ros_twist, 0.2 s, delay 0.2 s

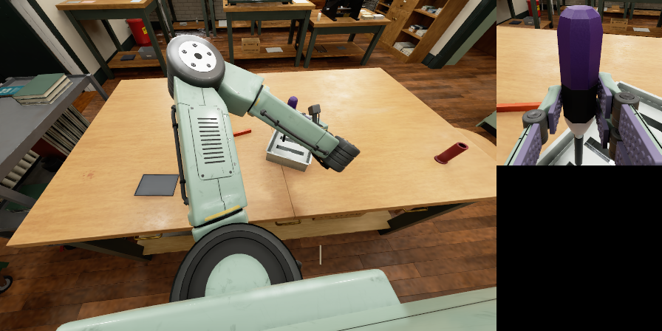R 692 -229 960, 95 15 -27, 16 -99 0, 30. Base. Head -8 54. Camera 228 -10 1340, 58 -8 -81, -14 -99 0

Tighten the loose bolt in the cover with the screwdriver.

twist: {linear: {x: -0.035, y: 0.058, z: -0.015}, angular: {x: 0.00, y: -0.01, z: -0.02}}
gripper: {position: 0.000}
cmd_vel: {linear: {x: 0.000, y: 0.000}, angular: {z: 0.00}}
head: {pan: 0.00, tilt: 0.00}
